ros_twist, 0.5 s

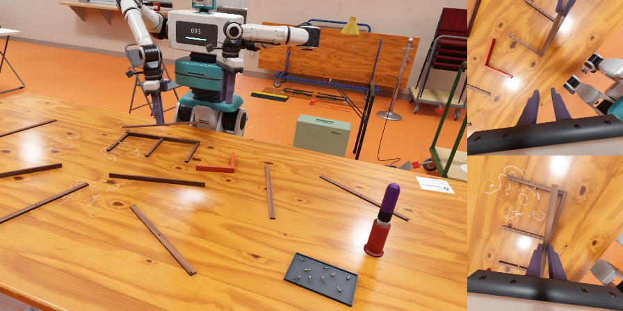R 502 22 83, 0 14 -99, -95 -30 -4, 15. L 376 246 179, 0 -3 -100, -63 -77 2, 30. Base. Camera 1592 690 570, -85 -28 -44, -34 94 7

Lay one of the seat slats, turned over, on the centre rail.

right_twist: {linear: {x: 0.017, y: 0.008, z: -0.064}, angular: {x: -0.25, y: 0.02, z: -0.22}}
right_gripper: {position: 0.000}
left_twist: {linear: {x: 0.001, y: 0.006, z: 0.000}, angular: {x: 0.06, y: 0.00, z: -0.02}}
left_gripper: {position: 0.030}
cmd_vel: {linear: {x: 0.000, y: 0.000}, angular: {z: 0.000}}
